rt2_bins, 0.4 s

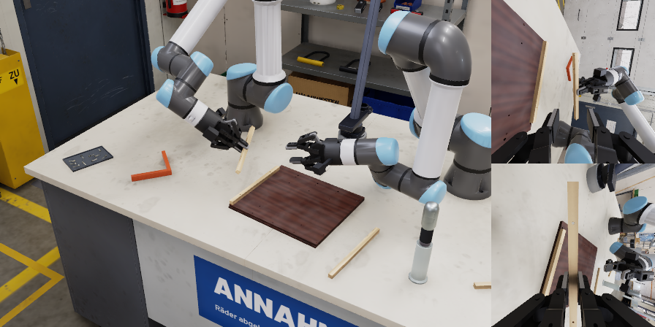R 403 -210 137, -33 72 -62, -17 60 78, 12. L 385 -25 155, 15 -96 -24, 13 -22 97, 42. Camera 1658 630 1026, -71 -46 -54, -54 84 -2

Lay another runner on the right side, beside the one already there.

0 104 164 131 154 125 153 255 128 128 128 128 128 128 130
